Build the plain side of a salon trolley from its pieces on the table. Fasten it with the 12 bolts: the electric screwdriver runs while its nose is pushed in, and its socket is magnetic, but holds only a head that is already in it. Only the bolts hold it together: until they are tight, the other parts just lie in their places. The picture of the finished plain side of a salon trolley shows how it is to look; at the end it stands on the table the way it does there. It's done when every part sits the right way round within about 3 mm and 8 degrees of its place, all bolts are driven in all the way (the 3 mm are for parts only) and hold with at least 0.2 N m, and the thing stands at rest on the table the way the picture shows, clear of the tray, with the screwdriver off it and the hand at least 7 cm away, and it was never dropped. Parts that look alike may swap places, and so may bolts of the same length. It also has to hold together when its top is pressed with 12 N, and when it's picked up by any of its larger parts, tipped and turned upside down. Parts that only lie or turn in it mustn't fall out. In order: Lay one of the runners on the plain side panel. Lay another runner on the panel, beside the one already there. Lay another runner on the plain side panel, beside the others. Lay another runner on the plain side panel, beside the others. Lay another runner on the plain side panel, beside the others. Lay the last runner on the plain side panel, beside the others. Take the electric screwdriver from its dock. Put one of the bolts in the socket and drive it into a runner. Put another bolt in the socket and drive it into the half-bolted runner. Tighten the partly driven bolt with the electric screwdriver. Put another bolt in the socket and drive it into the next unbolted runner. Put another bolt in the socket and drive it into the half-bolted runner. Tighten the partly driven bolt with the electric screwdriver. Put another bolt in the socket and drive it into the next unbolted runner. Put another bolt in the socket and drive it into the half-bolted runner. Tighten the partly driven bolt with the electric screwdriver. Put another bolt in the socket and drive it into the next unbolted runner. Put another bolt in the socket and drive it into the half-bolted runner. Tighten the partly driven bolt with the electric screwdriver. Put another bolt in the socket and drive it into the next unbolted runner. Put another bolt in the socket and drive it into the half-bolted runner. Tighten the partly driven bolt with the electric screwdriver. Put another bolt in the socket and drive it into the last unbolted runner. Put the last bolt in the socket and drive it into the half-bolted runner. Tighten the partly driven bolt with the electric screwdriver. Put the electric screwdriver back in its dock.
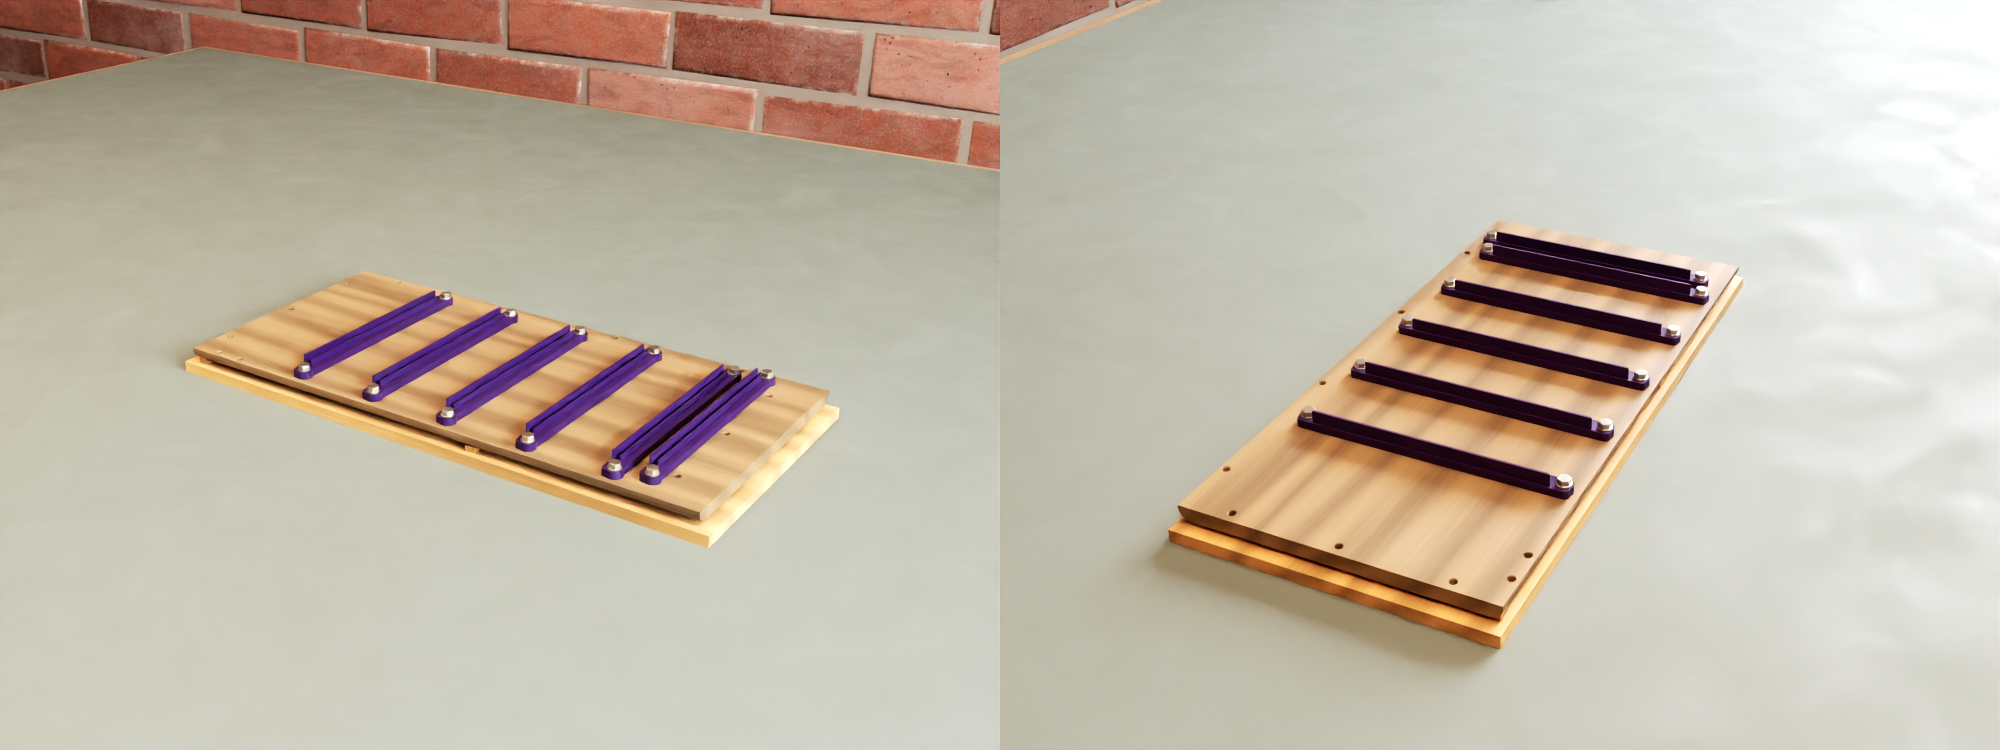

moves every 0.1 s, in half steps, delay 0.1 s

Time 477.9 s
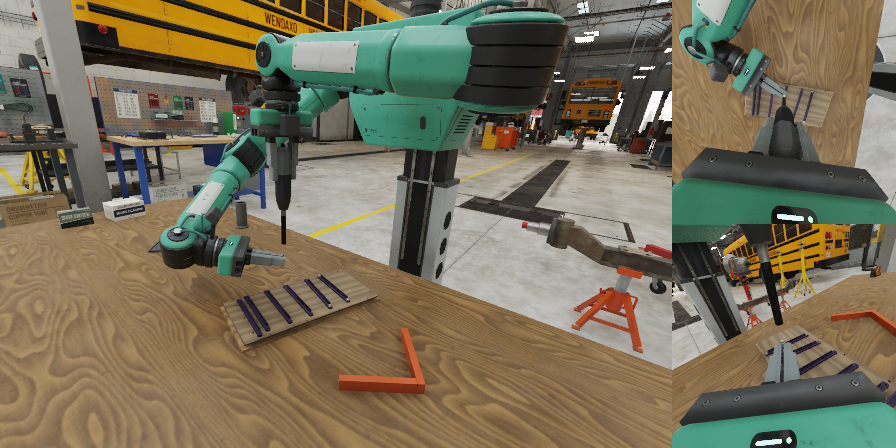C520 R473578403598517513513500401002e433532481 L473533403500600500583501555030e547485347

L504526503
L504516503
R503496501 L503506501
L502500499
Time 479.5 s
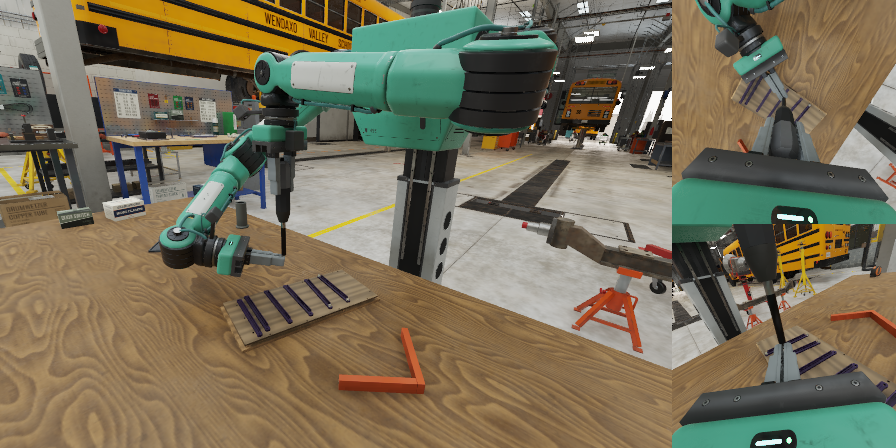C520 R473578402598517513513500401002e433532481 L473539403500600500546500589030e548491348

L504498503500484500500
L504496503500516500500
L504496503500546500500
L503496501500562500500
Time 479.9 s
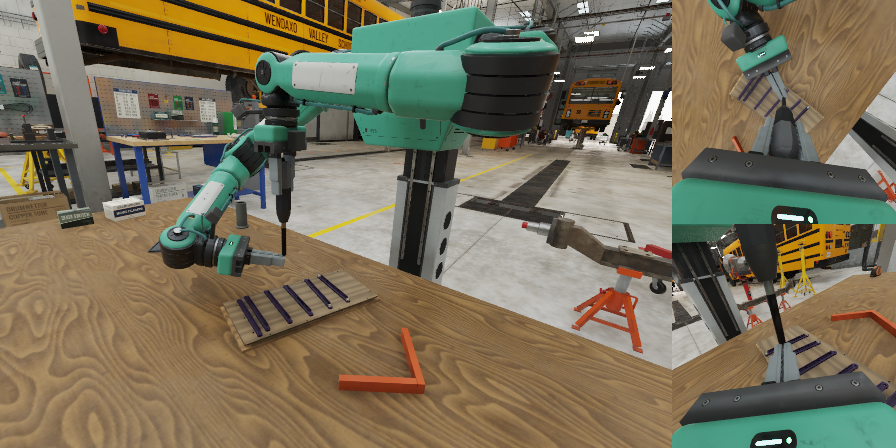C520 R473578403598517513513500401002e433532481 L473539403500600499555501584030e548490348

L503496501500566500500
L503496501500568500500
L504496503500568500500
L503496501500568500500
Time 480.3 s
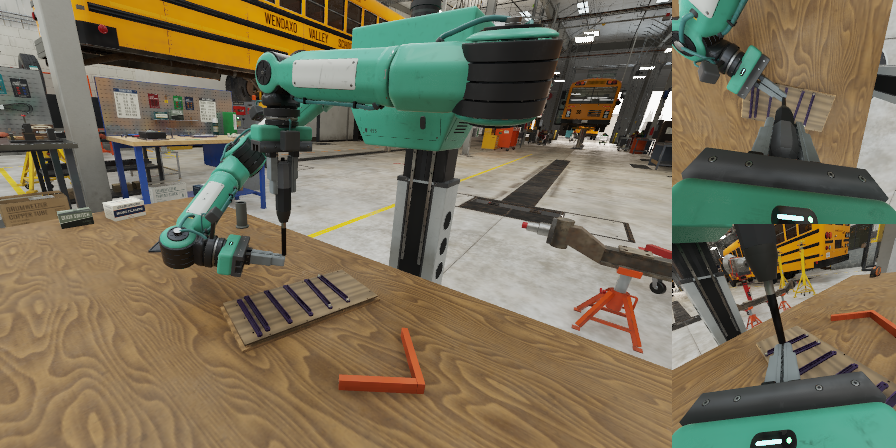C520 R473578403598517513513500401001e433532481 L473539403500600499589500546030e548488348

L504496500500566500500
L504496500500562500500
L503498501500552500500
L503498501500524500500
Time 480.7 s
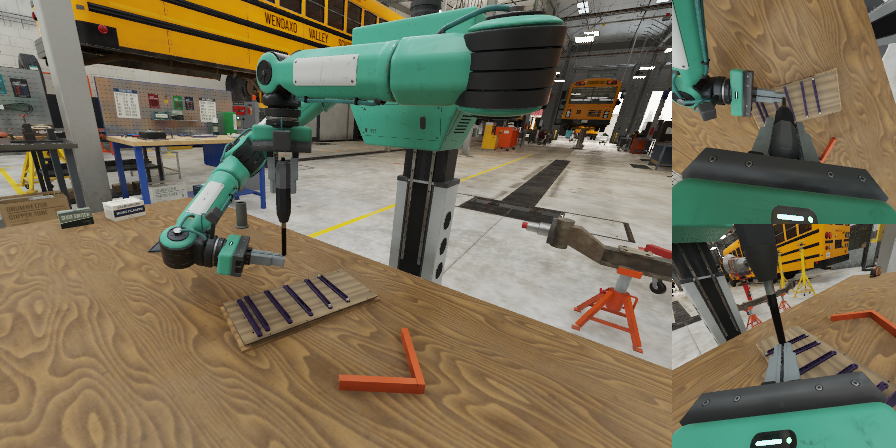C520 R473578403598517513513500401001e433532481 L473539403500600500600500501030e548486347

L503498501500494500500
L503498501500476500500
L503498501500472500500
L503498501500484500500
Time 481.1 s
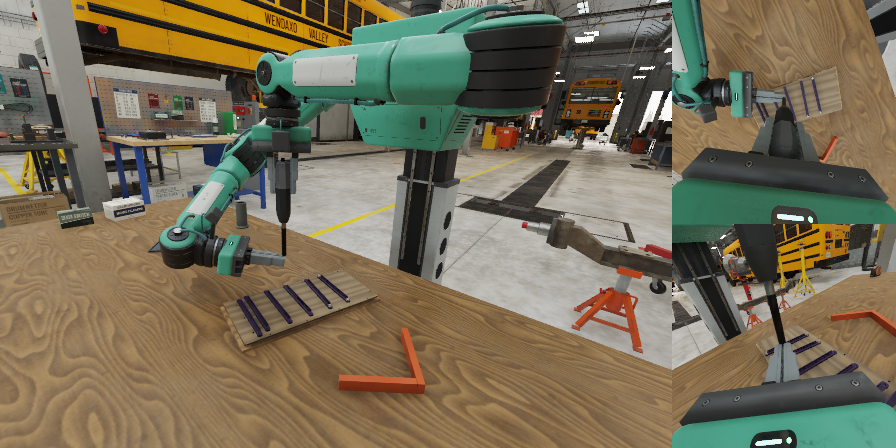C520 R473578403598517513513500401001e433532481 L473539403500600500599500510030e548486347

hold
hold
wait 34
R503498501500500500514
hold
